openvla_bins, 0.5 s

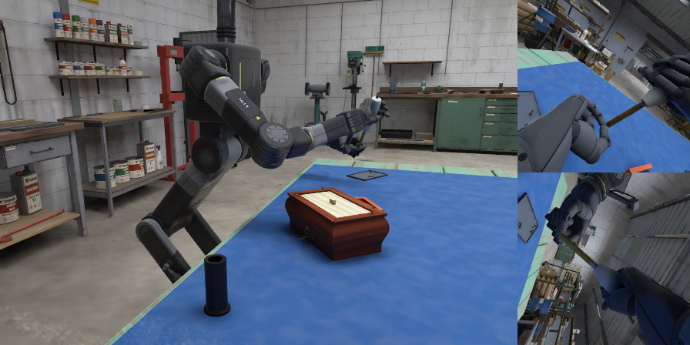R 435 -188 1332, 95 2 30, -25 -50 83, 0, tips 18 66 115, 21 78 126, 4 42 122, -12 59 120, -28 66 108. L 363 -78 1414, 20 52 -83, -98 6 -20, 0, tips 18 -41 106, 19 -53 107, 6 -45 63, -10 -43 56, -22 -42 51. Base. Camera 401, -1 -97 -24

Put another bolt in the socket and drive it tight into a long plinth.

128 128 128 128 128 128 0 128 128 128 128 128 128 128 128 128 128 128 128 128 128 128 130 127 128 128 128 128 0 128 128 128 128 128 128 128 128 128 128 128 128 128 128 128 128 128 128
